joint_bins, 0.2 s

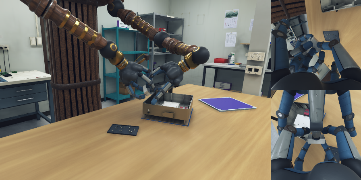R joints 42 87 -126 113 51 -14 -171, 622 -6 968, 24 66 -71, 1 -73 -68, 64, tips 0 -40 179, 39 0 179, 1 44 178, -44 -1 179. L joints 16 58 -72 52 103 -106 -86, 638 4 978, -69 -41 -60, 23 65 -72, 12, tips 0 18 177, 116 0 177, 0 -14 177, -123 0 175. Torso joints 468. Base. Camera 1220 -706 1198, -67 70 -25, 72 70 1

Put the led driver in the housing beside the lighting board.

128 128 128 128 128 128 128 82 128 128 128 129 128 128 128 127 129 129 129 128 128 128 128 128 128 128 128 0 128 128 128 128 128 128 128 128 128 128 128 128 128 128 128 128
